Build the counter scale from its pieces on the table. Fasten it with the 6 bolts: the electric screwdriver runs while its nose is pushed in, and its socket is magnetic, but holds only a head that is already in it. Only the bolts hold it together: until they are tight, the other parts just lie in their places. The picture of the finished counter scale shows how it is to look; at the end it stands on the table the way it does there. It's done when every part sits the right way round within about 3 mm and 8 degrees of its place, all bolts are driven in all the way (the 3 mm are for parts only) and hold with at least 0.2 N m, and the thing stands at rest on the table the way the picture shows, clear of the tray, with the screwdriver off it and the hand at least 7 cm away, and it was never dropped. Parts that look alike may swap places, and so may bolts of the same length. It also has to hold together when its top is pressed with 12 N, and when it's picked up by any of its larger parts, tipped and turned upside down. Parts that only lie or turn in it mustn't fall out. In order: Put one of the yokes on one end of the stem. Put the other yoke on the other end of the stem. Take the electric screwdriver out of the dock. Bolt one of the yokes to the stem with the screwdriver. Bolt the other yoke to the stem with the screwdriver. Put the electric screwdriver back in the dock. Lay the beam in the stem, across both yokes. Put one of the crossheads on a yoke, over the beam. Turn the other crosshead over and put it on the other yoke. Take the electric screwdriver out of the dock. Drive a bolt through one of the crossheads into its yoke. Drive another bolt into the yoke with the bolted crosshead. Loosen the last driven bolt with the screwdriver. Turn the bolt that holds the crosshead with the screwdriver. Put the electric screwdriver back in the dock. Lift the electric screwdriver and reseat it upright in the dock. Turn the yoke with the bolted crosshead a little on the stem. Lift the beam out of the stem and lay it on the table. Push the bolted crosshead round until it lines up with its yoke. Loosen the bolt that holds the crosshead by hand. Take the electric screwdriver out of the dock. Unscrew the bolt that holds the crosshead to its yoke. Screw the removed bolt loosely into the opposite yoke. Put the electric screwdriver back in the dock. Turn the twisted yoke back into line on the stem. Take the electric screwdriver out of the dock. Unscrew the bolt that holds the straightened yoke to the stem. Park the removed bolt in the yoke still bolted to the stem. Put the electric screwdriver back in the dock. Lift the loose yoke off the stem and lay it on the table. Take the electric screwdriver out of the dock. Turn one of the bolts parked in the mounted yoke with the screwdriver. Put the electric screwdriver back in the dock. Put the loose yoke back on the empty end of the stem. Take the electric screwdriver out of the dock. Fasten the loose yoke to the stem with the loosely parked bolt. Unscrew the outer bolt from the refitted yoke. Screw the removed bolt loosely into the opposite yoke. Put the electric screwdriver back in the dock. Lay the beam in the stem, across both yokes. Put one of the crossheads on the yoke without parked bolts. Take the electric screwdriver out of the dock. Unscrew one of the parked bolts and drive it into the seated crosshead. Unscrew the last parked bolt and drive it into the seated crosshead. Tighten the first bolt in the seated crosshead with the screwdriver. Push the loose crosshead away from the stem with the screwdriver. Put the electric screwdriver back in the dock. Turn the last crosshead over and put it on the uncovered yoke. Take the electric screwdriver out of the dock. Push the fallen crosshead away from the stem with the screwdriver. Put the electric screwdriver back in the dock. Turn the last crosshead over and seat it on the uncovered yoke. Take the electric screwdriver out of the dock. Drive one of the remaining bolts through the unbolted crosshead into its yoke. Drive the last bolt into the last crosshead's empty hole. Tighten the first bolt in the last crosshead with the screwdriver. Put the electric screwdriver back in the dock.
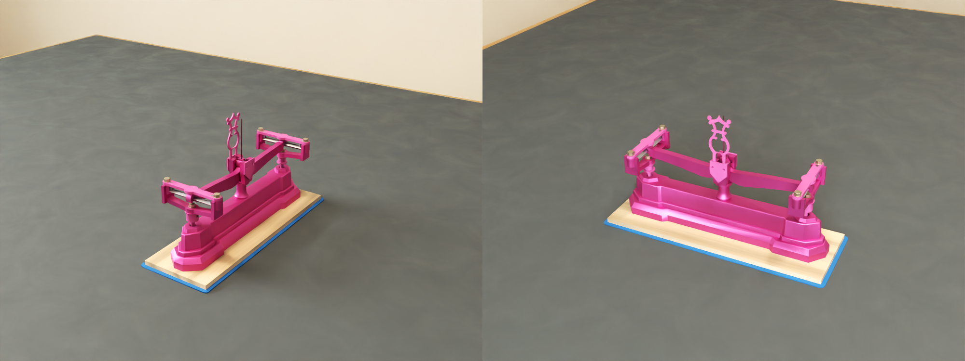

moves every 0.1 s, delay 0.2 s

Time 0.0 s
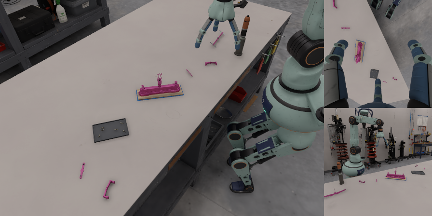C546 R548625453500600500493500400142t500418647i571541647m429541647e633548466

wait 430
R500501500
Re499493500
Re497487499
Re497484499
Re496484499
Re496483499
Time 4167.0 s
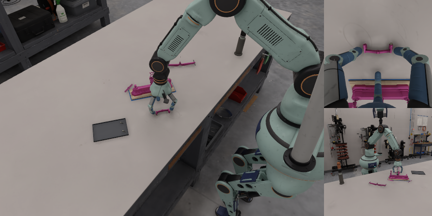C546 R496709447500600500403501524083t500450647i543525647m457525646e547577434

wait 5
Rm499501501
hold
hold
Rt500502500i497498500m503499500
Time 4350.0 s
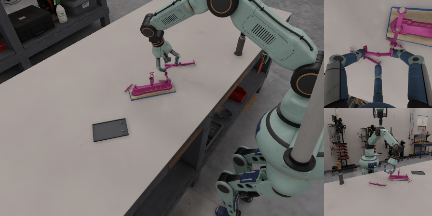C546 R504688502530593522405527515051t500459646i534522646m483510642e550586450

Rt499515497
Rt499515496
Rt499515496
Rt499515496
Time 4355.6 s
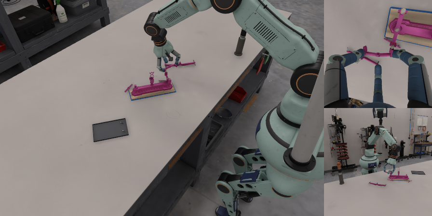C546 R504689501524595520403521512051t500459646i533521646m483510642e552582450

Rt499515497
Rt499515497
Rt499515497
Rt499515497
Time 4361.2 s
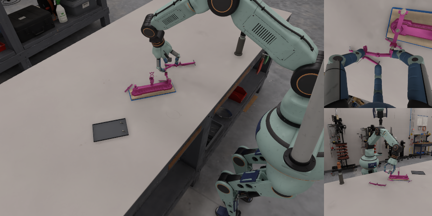C546 R504689501529593523404527512050t500459646i532521646m483510642e550585449

Rt499515496
R501501498499500501500t499515496
R501501498499500502500t499515497
R501501499499500503500t499515497
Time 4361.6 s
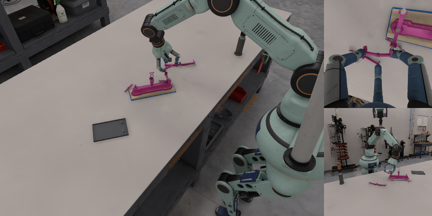C546 R504689501528593522404526512050t500459646i532521646m483510642e550584450

R502501499499500502500t499515497
R501501499499500501500t499515497
Rt499515497
R501501498t499515497
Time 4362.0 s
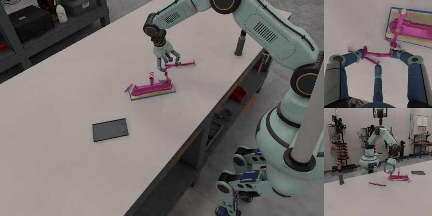C546 R504689501525594521403523512050t500459646i532521646m483510642e552583450

Rt499515497
Rt499515497
Rt499515497
Rt499515496
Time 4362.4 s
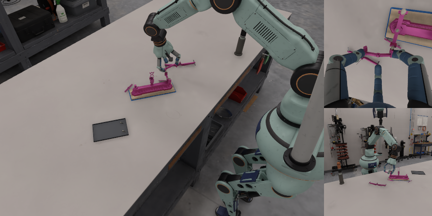C546 R504689501525594521403523512050t500459646i532521646m483510642e552583450

Rt499515496
Rt499515496
Rt499515497
Rt499515497
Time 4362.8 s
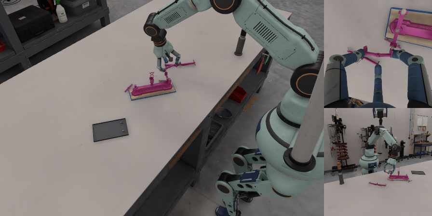C546 R504689501525594521403523512050t500459646i532521646m483510642e552583450

Rt499515497
Rt499515496
Rt499515496
Rt499515496
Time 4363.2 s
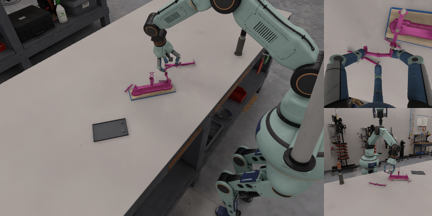C546 R504689501525594521403523512050t500459647i532521646m483510642e552583450

Rt499515497
Rt499515497
Rt499515497
Rt499515496
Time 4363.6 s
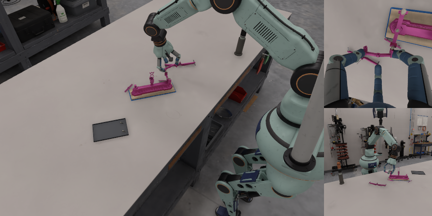C546 R504689501525594521403523512050t500459647i532521646m483510642e552583450

Rt499515496
Rt499515496
Rt499515496
Rt499515497
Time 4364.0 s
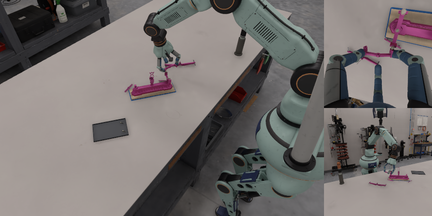C546 R504689501525594521403523512050t500459646i532521646m483510642e552583450

Rt499515497
Rt499515496
Rt499515496
Rt499515496
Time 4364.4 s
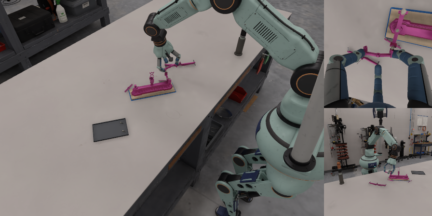C546 R504689501525594521403523512050t500459647i532521646m483510642e552583450

Rt499515496
Rt499515497
Rt499515497
Rt499515496
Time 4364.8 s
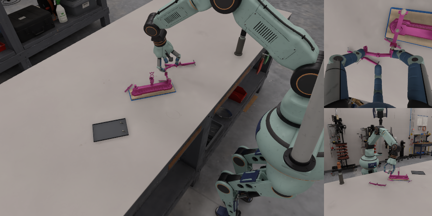C546 R504689501525594521403523512050t500459646i532521646m483510642e552583450

Rt499515496
Rt499515496
Rt499515496
Rt499515496
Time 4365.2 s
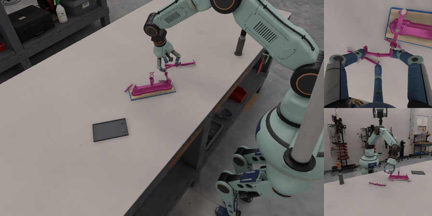C546 R504689501525594521403523512050t500459646i532521646m483510642e552583450

Rt499515497
Rt499515497
Rt499515496
Rt499515496
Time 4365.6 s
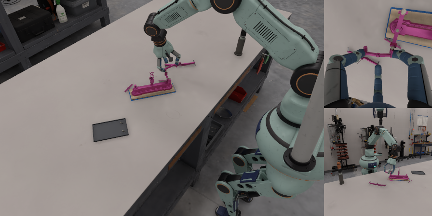C546 R504689501525595521403523512050t500459647i532521646m483510642e552583450

Rt499515496
Rt499515496
Rt499515496
Rt499515497
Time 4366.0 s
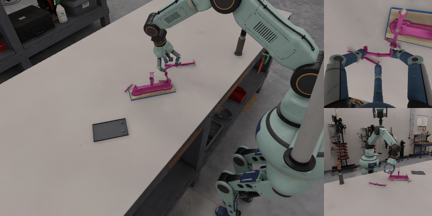C546 R504689501525595521403523512050t500459646i532521646m483510642e552583450

Rt499515497
Rt499515496
Rt499515496
Rt499515496
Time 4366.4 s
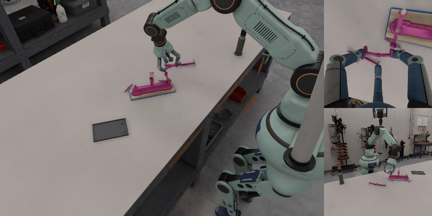C546 R504689501525595521403523512050t500459647i532521646m483510642e552583450

Rt499515496
Rt499515496
Rt499515496
Rt499515497
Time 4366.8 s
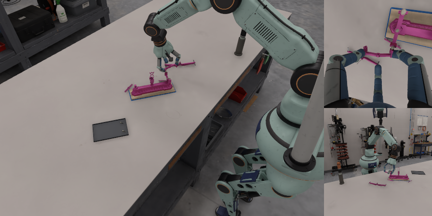C546 R504689501525595521403523512050t500459646i532521646m483510642e552583450

Rt499515497
Rt499515496
Rt499515496
Rt499515496
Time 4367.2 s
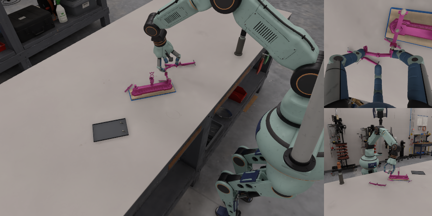C546 R504689501525595521403523512050t500459647i532521646m483510642e552583450

Rt499515496
Rt499515496
Rt499515497
Rt499515497
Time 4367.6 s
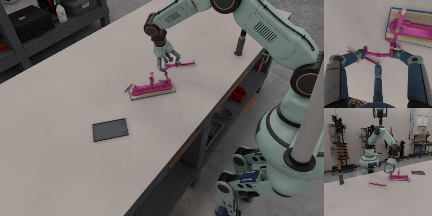C546 R504689501525595521403523512050t500459646i532521646m483510642e552583450

Rt499515496
Rt499515496
Rt499515496
Rt499515496
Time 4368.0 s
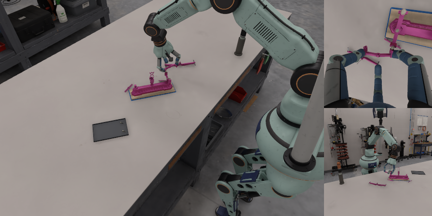C546 R504689501525595521403523512050t500459646i532521646m483510642e552583450

Rt499515496
Rt499515497
Rt499515497
Rt499515496
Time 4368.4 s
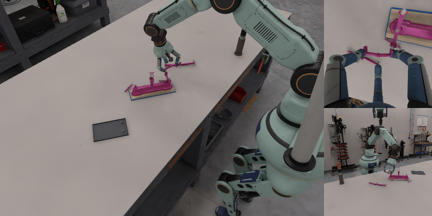C546 R504689501525595521403523512050t500459646i532521646m483510642e552583450

Rt499515496
Rt499515496
Rt499515496
Rt499515497
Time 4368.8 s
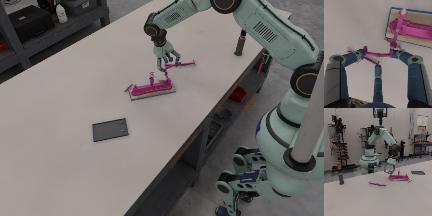C546 R504689501525595521403523512050t500459646i532521646m483510642e552583450

Rt499515497
Rt499515496
Rt499515496
Rt499515496
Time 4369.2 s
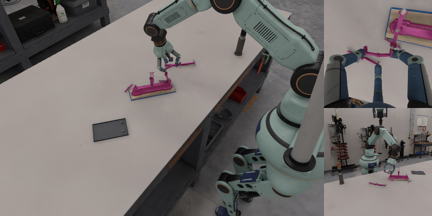C546 R504689501525595521403523512050t500459647i532521646m483510642e552583450

Rt499515496
Rt499515496
Rt499515496
Rt499515496
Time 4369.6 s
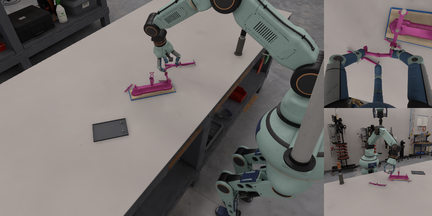C546 R504689501525595521403523512050t500459646i532521646m483510642e552583450

Rt499515497
Rt499515497
Rt499515496
Rt499515496
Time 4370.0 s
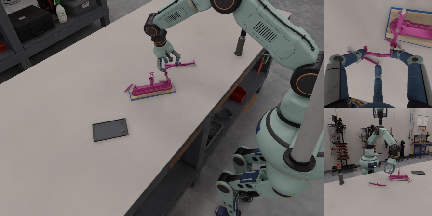C546 R504689501525595521403523512050t500459647i532521646m483510642e552583450

Rt499515496
Rt499515496
Rt499515496
Rt499515496
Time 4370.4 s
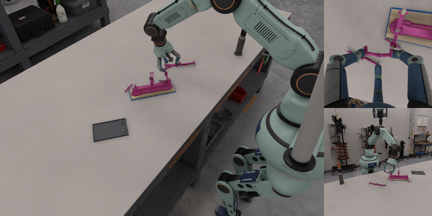C546 R504689501525595521403523512050t500459646i532521646m483510642e552583450

Rt499515496
Rt499515497
Rt499515497
Rt499515496
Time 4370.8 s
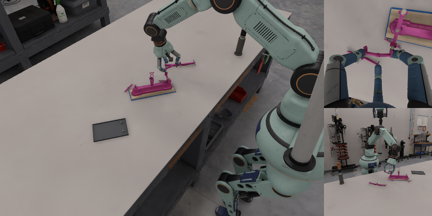C546 R504689501525595521403523512050t500459646i532521646m483510642e552583450

Rt499515496
Rt499515496
Rt499515496
Rt499515496
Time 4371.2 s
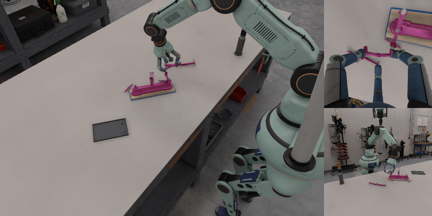C546 R504689501525595521403523512050t500459646i532521646m483510642e552583450

Rt499515496
Rt499515497
Rt499515497
Rt499515496
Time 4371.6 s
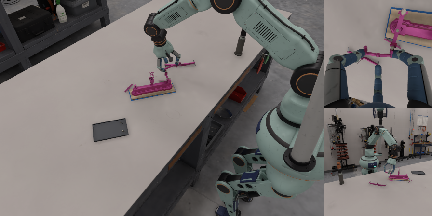C546 R504689501525595521403523512050t500459646i532521646m483510642e552583450

Rt499515496
Rt499515496
Rt499515496
Rt499515496
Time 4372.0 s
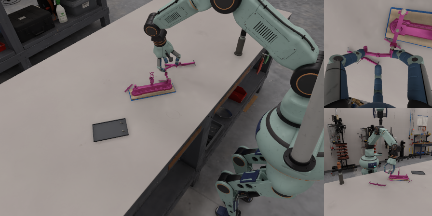C546 R504689501525595521403523512050t500459646i532521646m483510642e552583450

Rt499515496
Rt499515496
Rt499515496
Rt499515496
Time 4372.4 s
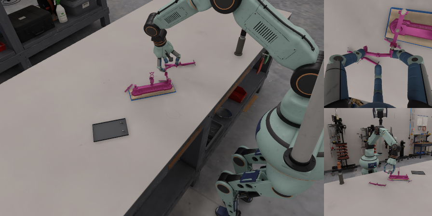C546 R504689501525595521403523512050t500459646i532521646m483510642e552583450

Rt499515497
Rt499515497
Rt499515497
Rt499515496
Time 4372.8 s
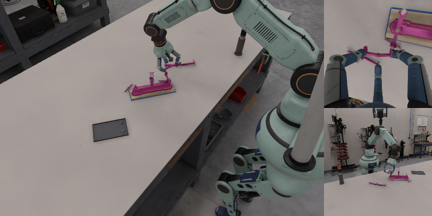C546 R504689501525595521403523512050t500459647i532521646m483510642e552583450

Rt499515496
Rt499515496
Rt499515496
Rt499515496
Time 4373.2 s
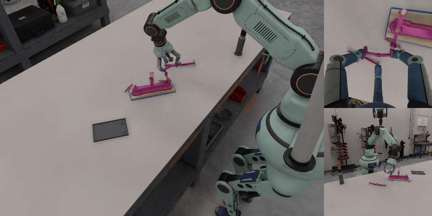C546 R504689501525594521403523512050t500459646i532521646m483510642e552583450

Rt499515496
Rt499515496
Rt499515496
Rt499515496
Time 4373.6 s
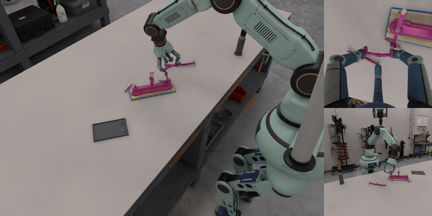C546 R504689501525595521403523512050t500459646i532521646m483510642e552583450

Rt499515497
Rt499515497
Rt499515496
Rt499515496
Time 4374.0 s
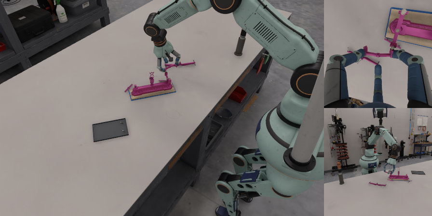C546 R504689501525595521403523512050t500459647i532521646m483510642e552583450

Rt499515496
Rt499515496
Rt499515496
Rt499515496
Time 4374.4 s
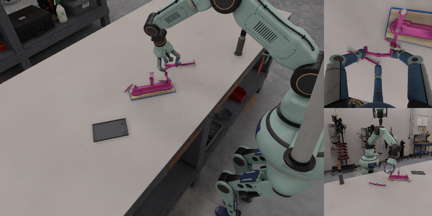C546 R504689501525595521403523512050t500459646i532521646m483510642e552583450

Rt499515496
Rt499515496
Rt499515496
Rt499515496
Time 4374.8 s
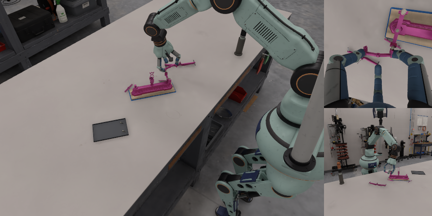C546 R504689501525595521403523512050t500459646i532521646m483510642e552583450

Rt499515496
Rt499515496
Rt499515496
Rt499515496
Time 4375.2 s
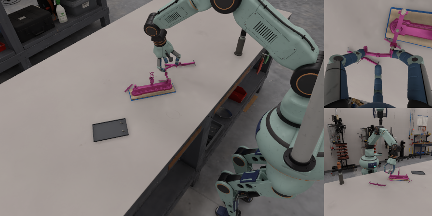C546 R504689501525595521403523512050t500459646i532521646m483510642e552583450

Rt499515496
Rt499515496
Rt499515497
Rt499515497
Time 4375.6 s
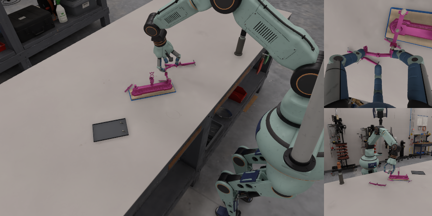C546 R504689501525595521403523512050t500459646i532521646m483510642e552583450

Rt499515496
Rt499515496
Rt499515496
Rt499515496
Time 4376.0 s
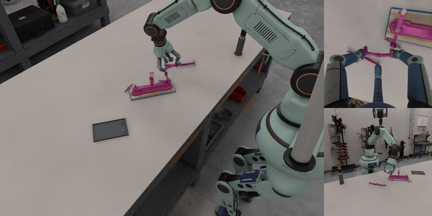C546 R504689501525595521403523512050t500459647i532521646m483510642e552583450

Rt499515496
Rt499515496
Rt499515496
Rt499515496
